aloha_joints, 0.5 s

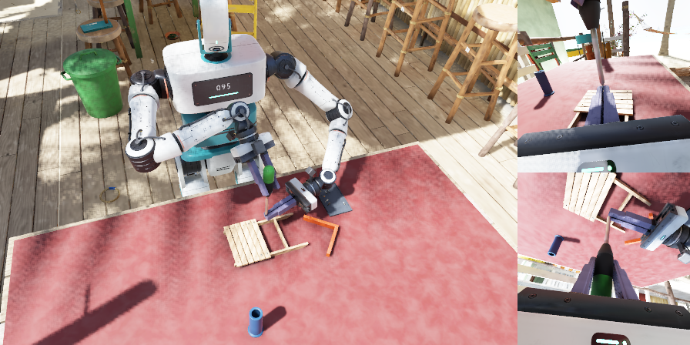R joints 86 13 -81 116 51 -93 79, 463 59 260, 60 22 -77, -34 94 0, 35. L joints 22 49 -51 93 146 -39 75, 449 64 103, 25 -96 -14, -97 -26 1, 2. Torso joints 367. Base. Camera 1231 -249 1186, -66 23 -72, 32 95 1
[0.381, 0.850, -0.896, 1.629, 2.545, -0.689, 1.309, 0.01, 1.497, 0.221, -1.411, 2.024, 0.886, -1.619, 1.372, 0.27, 0.367, 0.000, 0.000, 0.000]

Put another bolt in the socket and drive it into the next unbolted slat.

[0.378, 0.821, -0.858, 1.591, 2.491, -0.757, 1.343, 0.00, 1.485, 0.259, -1.412, 2.043, 0.886, -1.560, 1.303, 0.00, 0.368, 0.000, 0.000, 0.000]
